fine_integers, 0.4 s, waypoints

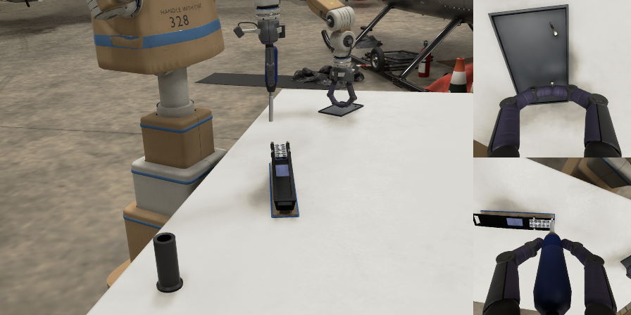R 463 -164 242, 1 1 -100, -49 87 0, 26, tips 0 -21 146, 0 21 146. L 456 355 17, 1 -3 -100, 97 -25 1, 0, tips 0 7 129, 0 -6 130. Base. Camera 1106 -1340 558, -51 78 -37, 85 52 -6
46312,-16414,24180,-7973,30303,87,2614,0,-2140,14565,0,2133,14648,45597,35513,1720,24646,19046,-201,0,0,654,12928,0,-551,12996,0,0,0

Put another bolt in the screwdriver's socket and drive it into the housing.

46321,-16403,24260,-7963,30305,81,1108,0,-526,13953,0,-225,13623,44386,29887,1996,17701,24198,-2019,0,0,536,12902,0,-106,12670,1,-3,0
